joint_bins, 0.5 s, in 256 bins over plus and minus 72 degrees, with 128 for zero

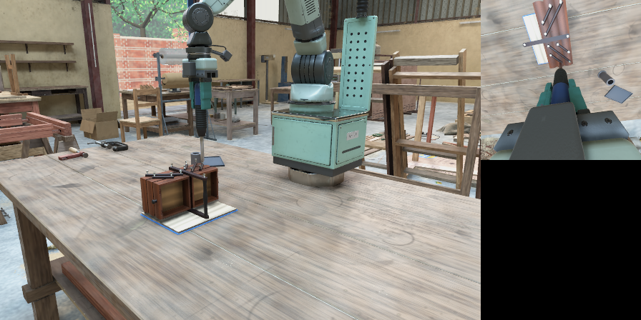R joints -14 24 -31 113 16 48 -27, 417 -111 288, 0 0 -100, 2 -100 0, 31. Camera 1030 668 389, -68 -69 -26, -71 70 -1

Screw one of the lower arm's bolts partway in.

128 129 128 128 128 127 128 1
